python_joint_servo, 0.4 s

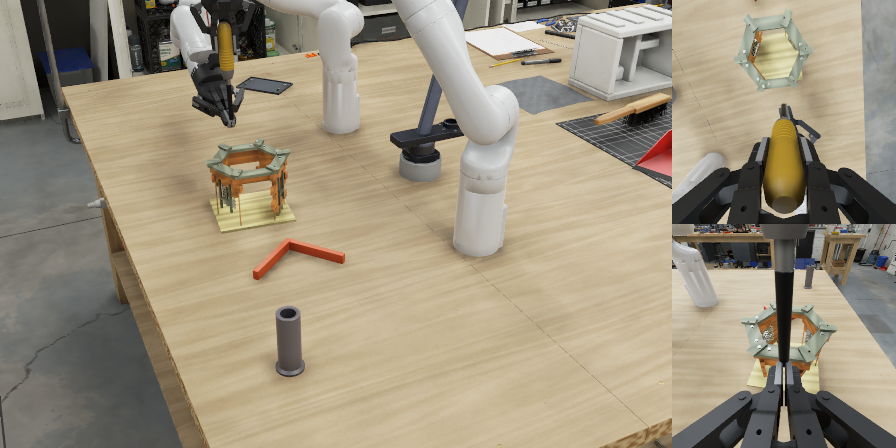R joints -54 74 -74 117 5 31 90, 429 -129 171, -3 91 -42, 100 3 0, 1. L joints 57 38 19 45 -12 98 -120, 429 -104 352, 0 0 -100, 97 -24 0, 30. Camera 864 1395 827, -36 -78 -51, -91 42 0
right.servo_j([-0.946, 1.296, -1.292, 2.041, 0.090, 0.535, 1.570])
right.gripper.move(0.001)
left.servo_j([0.991, 0.662, 0.326, 0.787, -0.202, 1.714, -2.092])
left.gripper.move(0.030)

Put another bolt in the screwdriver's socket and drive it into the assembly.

right.servo_j([-0.947, 1.297, -1.291, 2.041, 0.091, 0.535, 1.571])
right.gripper.move(0.016)
left.gripper.move(0.000)
